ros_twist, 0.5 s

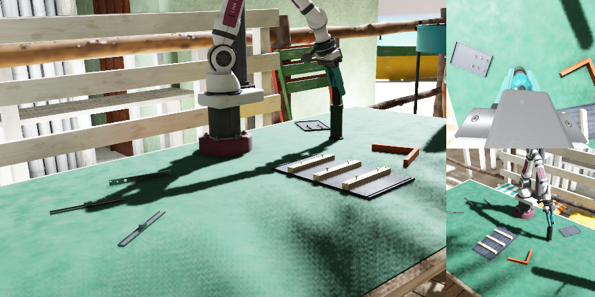R 165 345 159, 8 33 -94, 97 -24 0, 27. Camera 1165 -850 396, -78 56 -26, 60 80 -5

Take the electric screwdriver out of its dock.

twist: {linear: {x: 0.001, y: -0.002, z: 0.148}, angular: {x: 0.00, y: 0.00, z: 0.00}}
gripper: {position: 0.000}
